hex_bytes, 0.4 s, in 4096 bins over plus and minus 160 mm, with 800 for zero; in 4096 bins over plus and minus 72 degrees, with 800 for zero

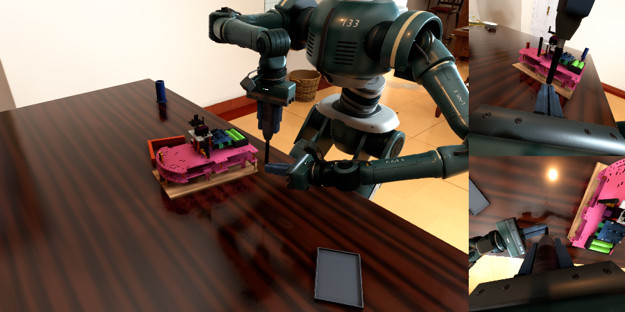R 88 415 847, 0 100 0, -85 0 53, 31. L 97 538 838, -83 22 51, 52 0 85, 1. Base. Camera 634, 0 51 86, 100 0 0

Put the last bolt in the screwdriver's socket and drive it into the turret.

7FF7FA814800800800FF6800800800800800800FF3800800800
